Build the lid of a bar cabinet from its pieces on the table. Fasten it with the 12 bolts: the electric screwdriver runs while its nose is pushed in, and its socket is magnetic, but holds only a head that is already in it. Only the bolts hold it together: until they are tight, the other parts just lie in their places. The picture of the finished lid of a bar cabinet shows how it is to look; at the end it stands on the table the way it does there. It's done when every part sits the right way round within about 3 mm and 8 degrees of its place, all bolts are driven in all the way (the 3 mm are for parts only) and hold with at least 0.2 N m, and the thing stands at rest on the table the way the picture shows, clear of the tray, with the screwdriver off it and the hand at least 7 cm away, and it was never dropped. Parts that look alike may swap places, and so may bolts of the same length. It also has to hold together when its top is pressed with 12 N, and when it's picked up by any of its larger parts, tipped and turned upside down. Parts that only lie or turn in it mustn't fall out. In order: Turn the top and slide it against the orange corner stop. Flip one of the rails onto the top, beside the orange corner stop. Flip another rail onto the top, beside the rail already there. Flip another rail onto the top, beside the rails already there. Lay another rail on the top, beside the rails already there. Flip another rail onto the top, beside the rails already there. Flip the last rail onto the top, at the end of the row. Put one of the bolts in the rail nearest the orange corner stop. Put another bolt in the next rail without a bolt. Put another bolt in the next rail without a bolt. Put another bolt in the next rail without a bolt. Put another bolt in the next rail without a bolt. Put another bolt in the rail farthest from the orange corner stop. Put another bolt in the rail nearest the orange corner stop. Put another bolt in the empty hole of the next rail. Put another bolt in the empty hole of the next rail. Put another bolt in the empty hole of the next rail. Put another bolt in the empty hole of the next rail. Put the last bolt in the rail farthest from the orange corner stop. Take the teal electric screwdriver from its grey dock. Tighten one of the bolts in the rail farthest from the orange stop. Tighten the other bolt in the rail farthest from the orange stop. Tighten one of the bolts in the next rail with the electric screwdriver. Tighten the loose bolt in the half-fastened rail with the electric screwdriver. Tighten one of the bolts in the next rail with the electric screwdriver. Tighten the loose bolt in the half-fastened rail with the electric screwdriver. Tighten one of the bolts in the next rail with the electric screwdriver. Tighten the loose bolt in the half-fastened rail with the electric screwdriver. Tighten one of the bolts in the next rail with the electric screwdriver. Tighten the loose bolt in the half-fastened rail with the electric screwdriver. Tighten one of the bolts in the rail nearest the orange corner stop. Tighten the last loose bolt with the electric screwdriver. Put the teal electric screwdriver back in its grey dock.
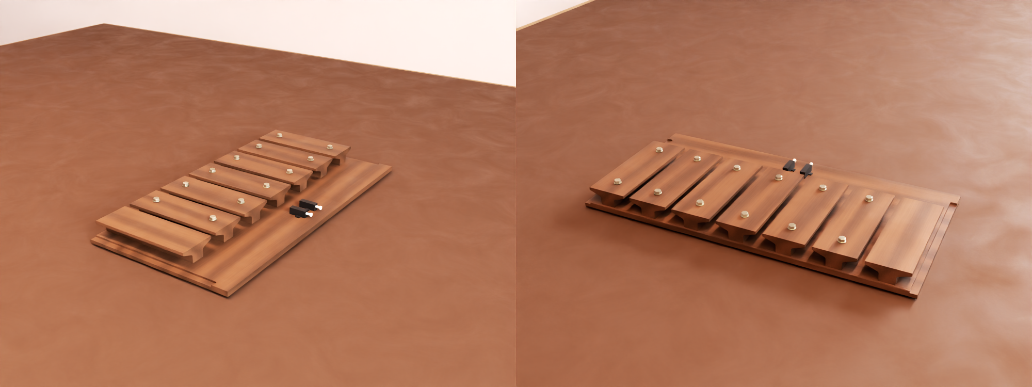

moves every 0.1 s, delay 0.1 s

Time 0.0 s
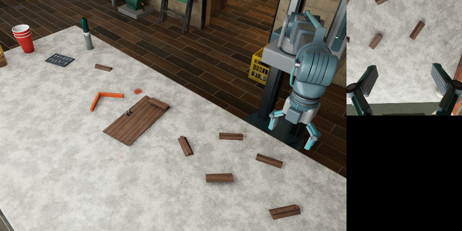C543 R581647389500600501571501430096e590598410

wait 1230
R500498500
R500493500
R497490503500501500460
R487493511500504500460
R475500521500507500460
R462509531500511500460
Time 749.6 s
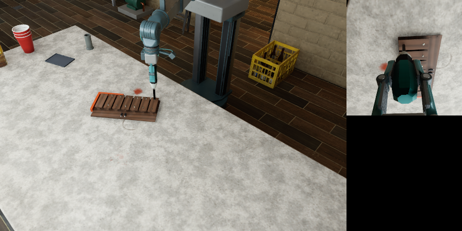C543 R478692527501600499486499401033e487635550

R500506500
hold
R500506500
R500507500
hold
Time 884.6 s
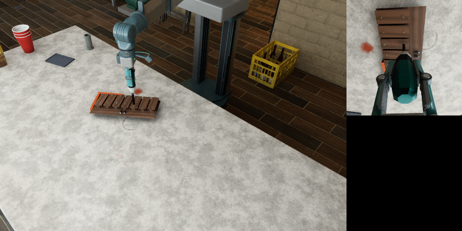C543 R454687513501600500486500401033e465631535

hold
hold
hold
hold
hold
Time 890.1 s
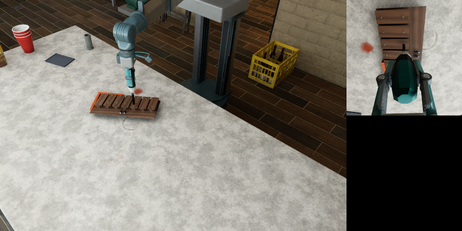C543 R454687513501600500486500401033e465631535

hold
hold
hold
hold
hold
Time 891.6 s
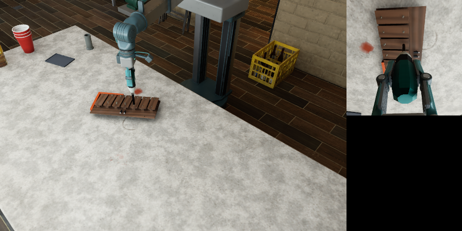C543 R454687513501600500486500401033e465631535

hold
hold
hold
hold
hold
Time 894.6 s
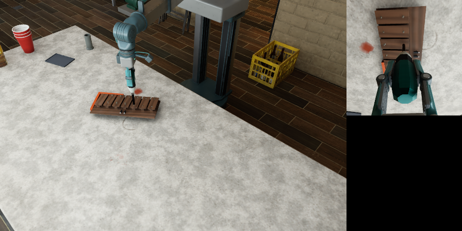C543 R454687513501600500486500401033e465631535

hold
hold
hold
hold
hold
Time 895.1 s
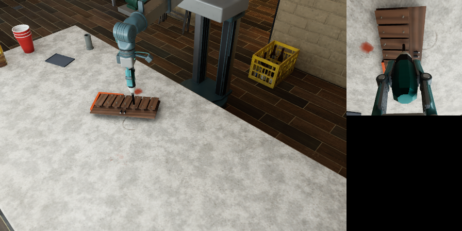C543 R454687513501600500486500401033e465631535

hold
hold
hold
hold
hold
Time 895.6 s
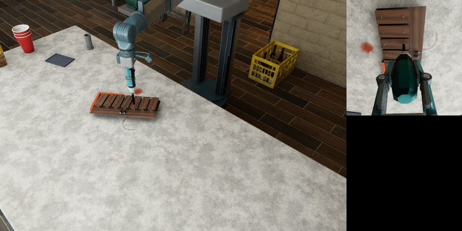C543 R454687513501600500486500401033e465631535

hold
hold
hold
hold
hold
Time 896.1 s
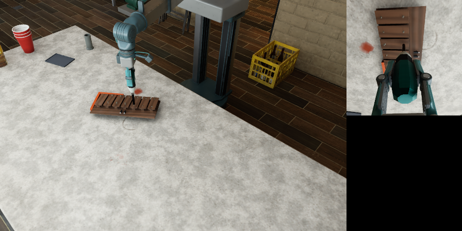C543 R454687513501600500486500401033e465631535

hold
hold
hold
hold
hold
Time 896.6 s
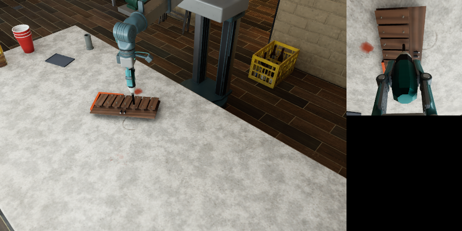C543 R454687513501600500486500401033e465631535

hold
hold
hold
hold
hold
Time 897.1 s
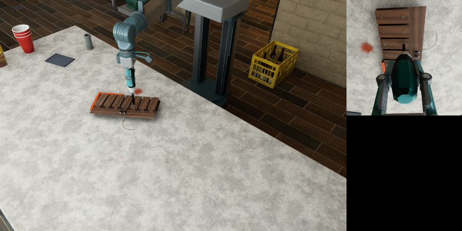C543 R454687513501600500486500401033e465631535

hold
hold
hold
hold
hold
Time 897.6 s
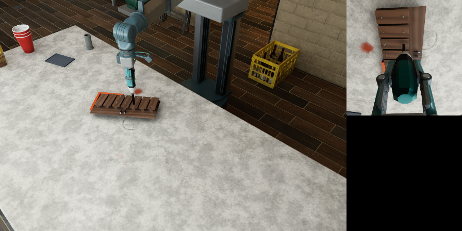C543 R454687513501600500486500401033e465631535

hold
hold
hold
hold
hold
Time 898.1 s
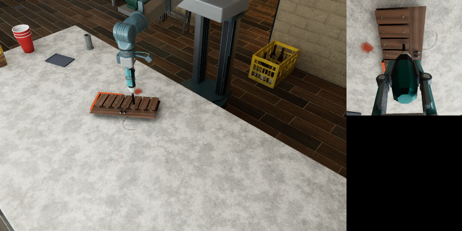C543 R454687513501600500486500401033e465631535

hold
hold
hold
hold
hold
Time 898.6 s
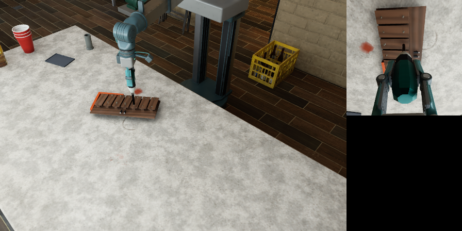C543 R454687513501600500486500401033e465631535

hold
hold
hold
hold
hold
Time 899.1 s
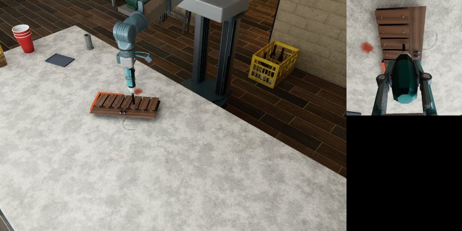C543 R454687513501600500486500401033e465631535

hold
hold
hold
hold
hold
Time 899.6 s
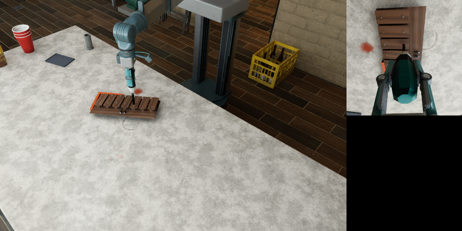C543 R454687513501600500486500401033e465631535

hold
hold
hold
hold
hold
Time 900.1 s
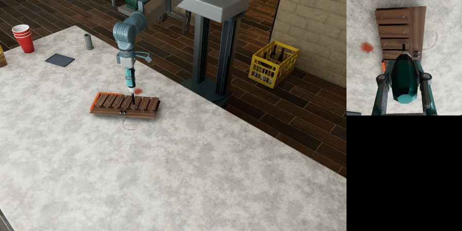C543 R454687513501600500486500401033e465631535

hold
hold
hold
hold
hold
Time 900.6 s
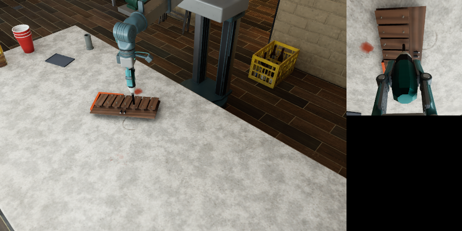C543 R454687513501600500486500401033e465631535

hold
hold
hold
hold
hold
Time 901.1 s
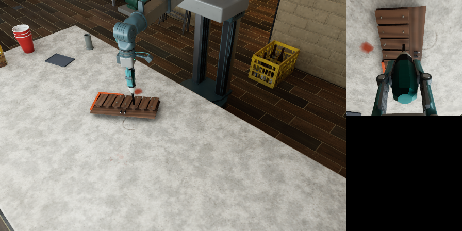C543 R454687513501600500486500401033e465631535

hold
hold
hold
hold
hold
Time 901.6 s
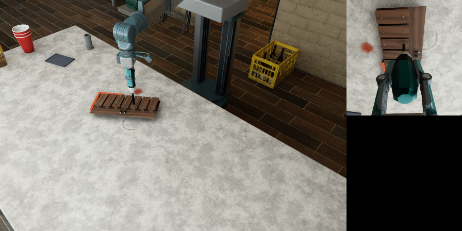C543 R454687513501600500486500401033e465631535

hold
hold
hold
hold
hold
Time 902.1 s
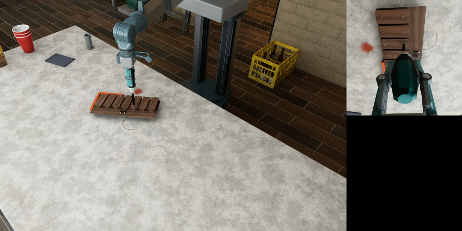C543 R454687513501600500486500401033e465631535

hold
hold
hold
hold
hold
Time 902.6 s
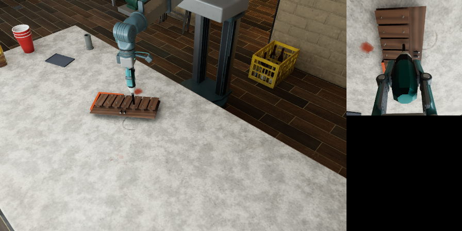C543 R454687513501600500486500401033e465631535

hold
hold
hold
hold
hold
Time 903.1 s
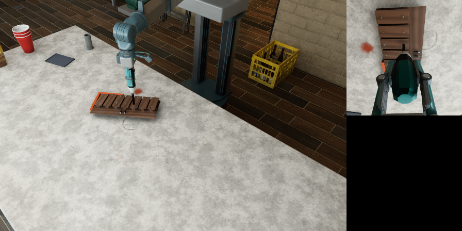C543 R454687513501600500486500401033e465631535

hold
hold
hold
hold
hold
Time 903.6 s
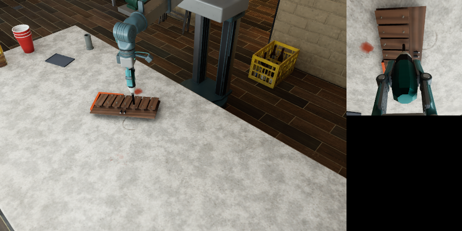C543 R454687513501600500486500401033e465631535

hold
hold
hold
hold
hold
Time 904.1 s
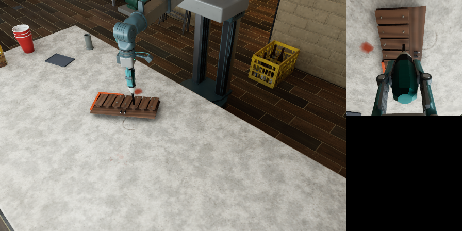C543 R454687513501600500486500401033e465631535

hold
hold
hold
hold
hold
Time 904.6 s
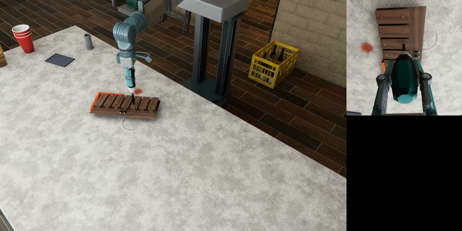C543 R454687513501600500486500401033e465631535

hold
hold
hold
hold
hold
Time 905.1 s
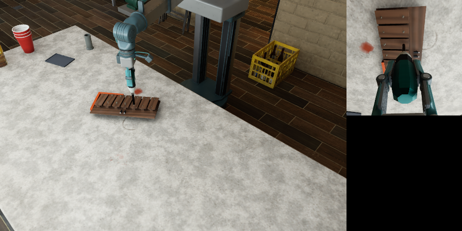C543 R454687513501600500486500401033e465631535

hold
hold
hold
hold
hold
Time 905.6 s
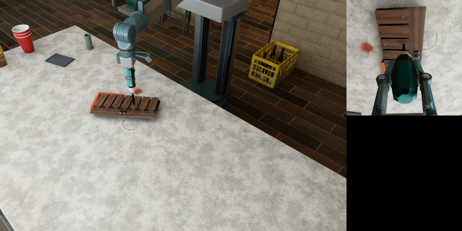C543 R454687513501600500486500401033e465631535

hold
hold
hold
hold
hold
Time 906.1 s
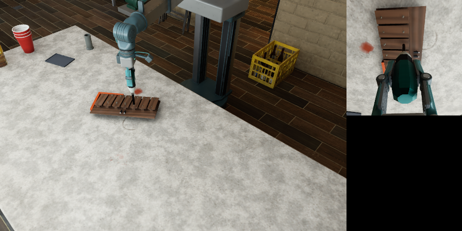C543 R454687513501600500486500401033e465631535

hold
hold
hold
hold
hold
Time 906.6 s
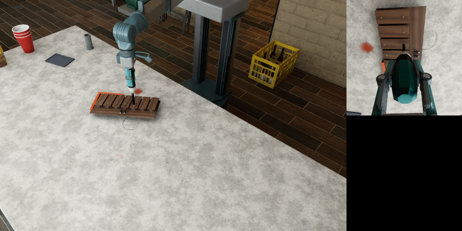C543 R454687513501600500486500401033e465631535

hold
hold
hold
hold
hold
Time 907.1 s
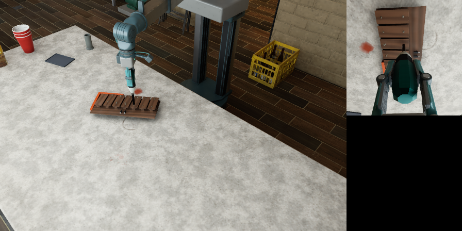C543 R454687513501600500486500401033e465631535

hold
hold
hold
hold
hold
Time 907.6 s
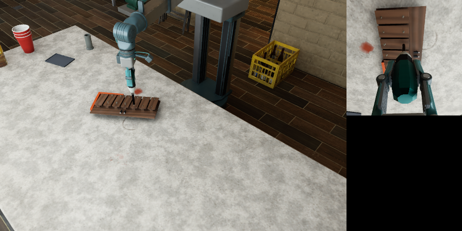C543 R454687513501600500486500401033e465631535

hold
hold
hold
hold
hold
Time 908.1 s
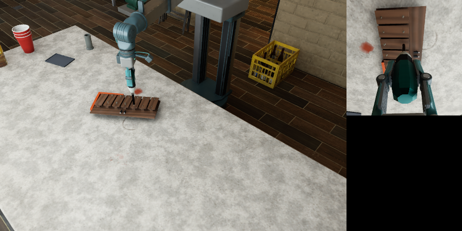C543 R454687513501600500486500401033e465631535

hold
hold
hold
hold
hold
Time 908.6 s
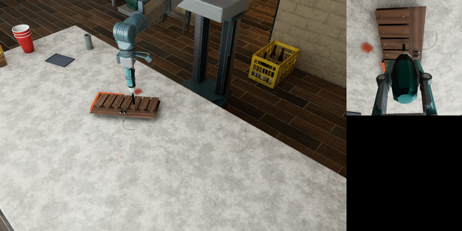C543 R454687513501600500486500401033e465631535

hold
hold
hold
hold
hold
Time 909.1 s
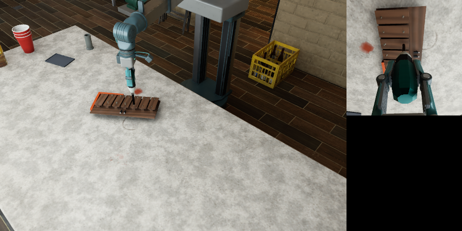C543 R454687513501600500486500401033e465631535

hold
hold
hold
hold
hold
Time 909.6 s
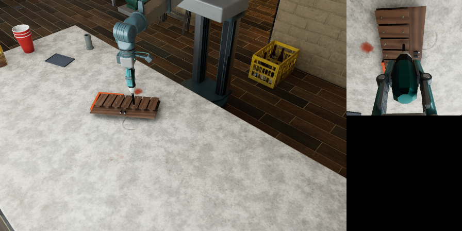C543 R454687513501600500486500401033e465631535

hold
hold
hold
hold
hold
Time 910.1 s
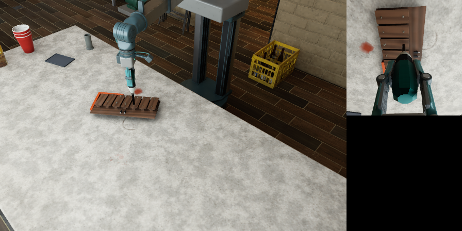C543 R454687513501600500486500401033e465631535

hold
hold
hold
hold
hold
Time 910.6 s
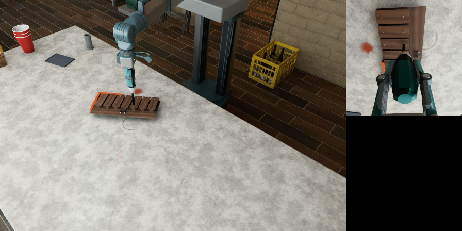C543 R454687513501600500486500401033e465631535

hold
hold
hold
hold
hold
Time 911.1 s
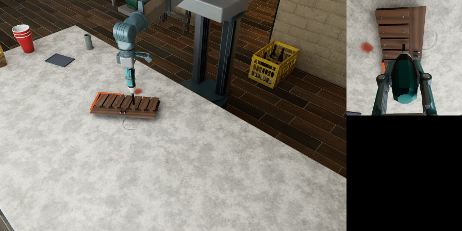C543 R454687513501600500486500401033e465631535

hold
hold
hold
hold
hold
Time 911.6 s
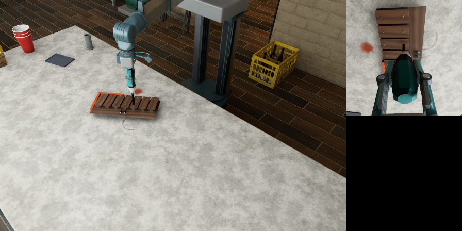C543 R454687513501600500486500401033e465631535

hold
hold
hold
hold
hold
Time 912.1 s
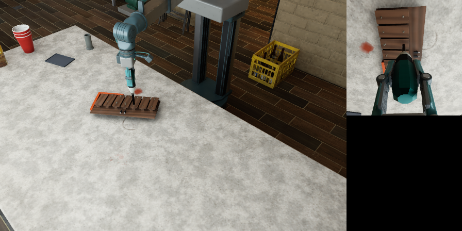C543 R454687513501600500486500401033e465631535

hold
hold
hold
hold
hold
